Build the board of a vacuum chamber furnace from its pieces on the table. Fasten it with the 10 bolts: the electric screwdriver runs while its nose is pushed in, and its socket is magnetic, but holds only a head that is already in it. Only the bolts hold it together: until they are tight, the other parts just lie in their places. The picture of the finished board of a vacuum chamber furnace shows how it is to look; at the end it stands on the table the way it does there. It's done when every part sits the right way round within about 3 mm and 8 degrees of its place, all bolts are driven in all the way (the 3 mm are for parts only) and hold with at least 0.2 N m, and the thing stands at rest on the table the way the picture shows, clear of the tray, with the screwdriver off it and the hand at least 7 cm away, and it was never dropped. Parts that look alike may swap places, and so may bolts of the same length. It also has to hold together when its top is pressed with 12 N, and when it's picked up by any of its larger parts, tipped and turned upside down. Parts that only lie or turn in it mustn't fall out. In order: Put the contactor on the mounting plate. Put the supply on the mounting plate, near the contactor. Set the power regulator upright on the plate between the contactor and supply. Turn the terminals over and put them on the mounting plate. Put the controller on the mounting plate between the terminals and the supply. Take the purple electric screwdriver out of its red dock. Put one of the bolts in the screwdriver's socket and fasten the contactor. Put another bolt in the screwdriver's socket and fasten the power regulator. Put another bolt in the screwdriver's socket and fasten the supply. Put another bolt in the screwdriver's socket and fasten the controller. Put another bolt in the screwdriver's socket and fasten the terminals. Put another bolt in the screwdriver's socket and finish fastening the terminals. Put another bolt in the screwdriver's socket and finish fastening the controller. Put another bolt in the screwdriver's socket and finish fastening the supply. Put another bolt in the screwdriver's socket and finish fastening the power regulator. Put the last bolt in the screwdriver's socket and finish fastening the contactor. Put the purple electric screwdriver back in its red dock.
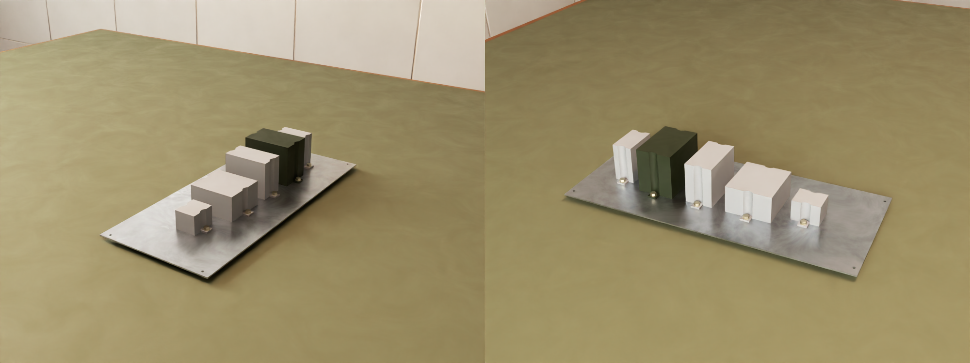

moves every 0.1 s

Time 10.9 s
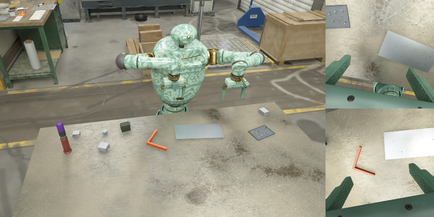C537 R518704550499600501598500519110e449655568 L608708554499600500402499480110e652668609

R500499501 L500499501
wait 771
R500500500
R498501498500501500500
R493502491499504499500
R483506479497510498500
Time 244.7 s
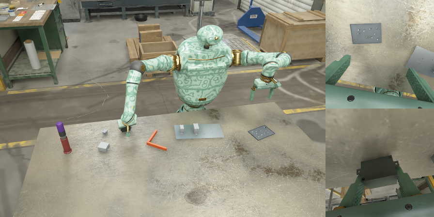C537 R443767559478580555407500462058e467668574 L650709552499600500402499479110e694668608

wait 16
R501500500
R501502500
R501503500
R500503500
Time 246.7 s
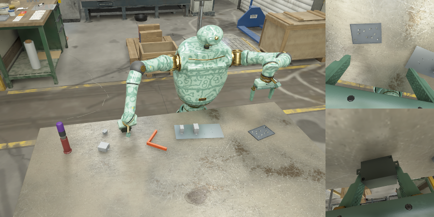C537 R444768559478580555408500462058e467669574 L650709552499600500402499479110e694668608

R500499500
hold
hold
hold
hold
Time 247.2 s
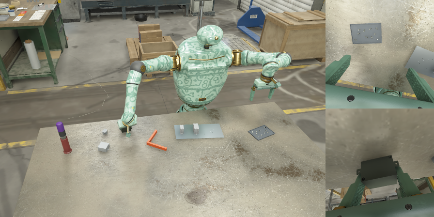C537 R444768559478580555408500462058e467669574 L650709552499600500402499479110e694668608

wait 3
R500499501500500500515
R500499500499500500514
hold
hold
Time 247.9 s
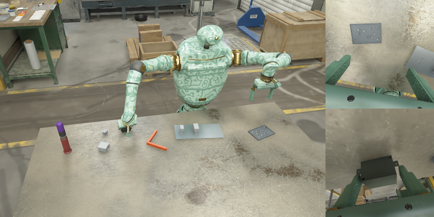C537 R444767559478581554408500462072e467668574 L650709552499600500402499479110e694668608

R500499501
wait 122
R500496500
R500490500500500500512
R500483500499501501500
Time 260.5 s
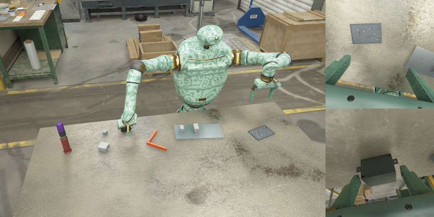C537 R443766559478581554407500462078e467667575 L650709552499600500402499479110e694668608

R500479501498503501500
R500480502495507503500
R500485503492510504500
R500490503491513505500
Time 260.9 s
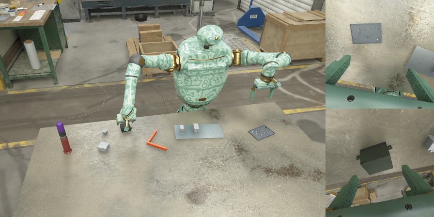C537 R444758559479584550405494471084e465660580 L650709552499600500402499479110e694668608

R499493502490514505500
R499494502490515505500
R499493503490516505500
R499493502490516504500
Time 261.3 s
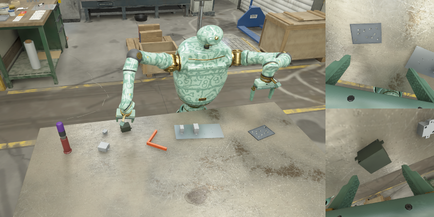C537 R443755560483589542402484494084e462655586 L650709552499600500402499479110e694668608

R499493501490515504500
R499492501490515503500
R499492502490516503500
R499492502491516502500
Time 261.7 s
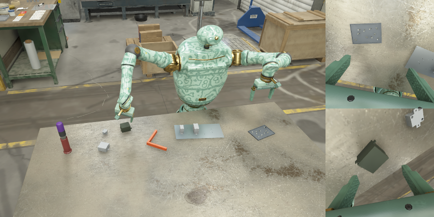C537 R443752560486594531404480519084e459650594 L650709552499600500402499479110e694668608

R499493502491516502500
R500494502491516502500
R500494503491517501500
R500495503491517500500
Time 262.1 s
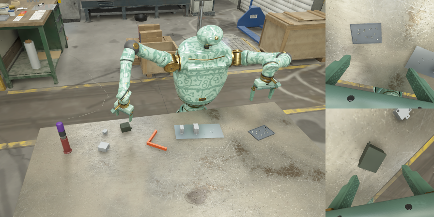C537 R443750561491597521412482544084e457647601 L650709552499600500402499479110e694668608

R500496503492517500500
R499498503492517500500
R498499503492517500500
R498500504492517499500
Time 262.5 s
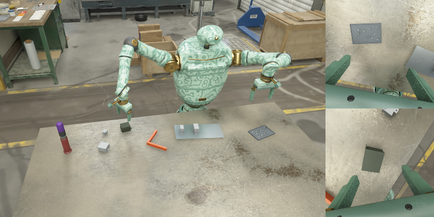C537 R443749562494599512424488564084e456645607 L650709552499600500402499479110e694668608

R498500504492517498500
R499499504492518498500
R499499503492518498500
R499499503493517497500
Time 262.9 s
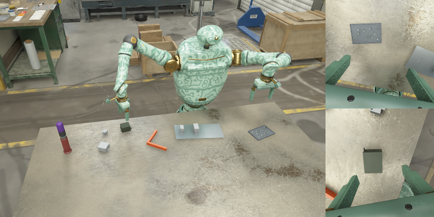C537 R442749563499600500446499584084e454644613 L650709552499600500402499479110e694668608

R499500503493517496500
R499500503493517496500
R499500504493517496500
R499499504494517495500
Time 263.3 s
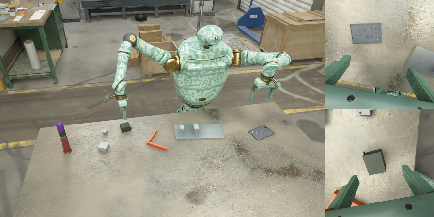C537 R441749564503599490469511594084e453643619 L650709552499600500402499479110e694668608

R499499504494517495500
R499499504494517494500
R499499504494517494500
R499498504494517493500
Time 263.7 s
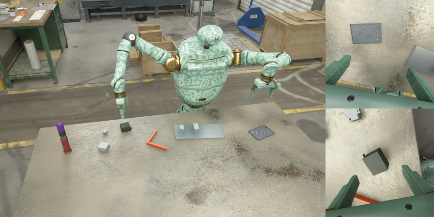C537 R441749566508598479495521598084e452644625 L650709552499600500402499479110e694668608

R499498504494517493500
R499499503495517492500
R499501504495517492500
R499503503495516492500
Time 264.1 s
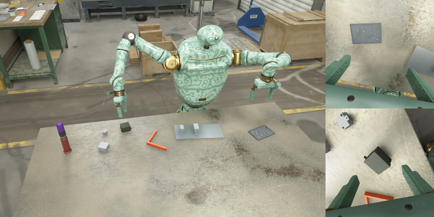C537 R440748567512594469522528594084e451645632 L650709552499600500402499479110e694668608

R499504503495516491500
R499505502496515490500
R499506502496515490500
R500506502496515490500
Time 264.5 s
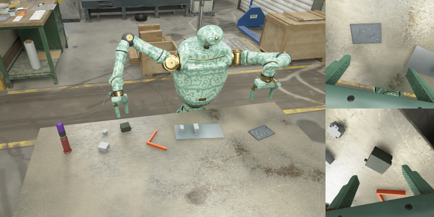C537 R440751568517590460546529584084e448650638 L650709552499600500402499479110e694668608

R500505502496516490500
R500505502496515489500
R499505502496515489500
R499505502496514488500
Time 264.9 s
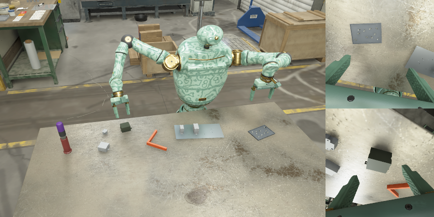C537 R439753568520584450568524569084e446655644 L650709552499600500402499479110e694668608

R499505502496514488500
R499505502497514488500
R499505503497513488500
R499506502497513487500
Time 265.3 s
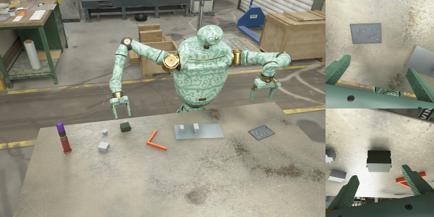C537 R439755569524578442584514553084e445662649 L650709552499600500402499479110e694668608

R499506502497512487500
R500505501498510489500
R500503501499507493500
R500501501499504496500
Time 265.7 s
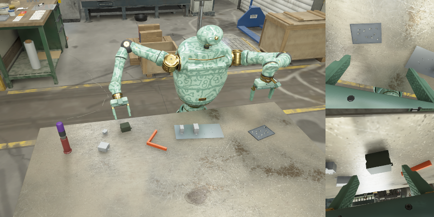C537 R439757570527572436592502540084e444667653 L650708552499600500402499479110e694668608

hold
hold
hold
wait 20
R500500500
